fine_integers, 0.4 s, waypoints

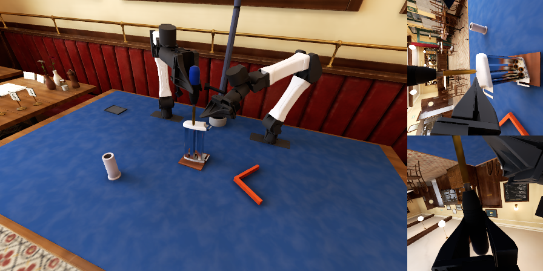R 362 6 331, 49 85 -18, -87 50 -1, 34. L 319 19 215, 78 -43 -45, -39 22 -89, 0. Camera 900 226 560, -77 -26 -58, -35 94 4
36229,610,33109,-9151,15680,7536,3377,31911,1857,21466,-11664,19799,-12188,0

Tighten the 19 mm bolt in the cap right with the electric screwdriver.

36299,659,32969,-9162,15736,7537,2372,32120,1685,20573,-11692,19866,-12046,0
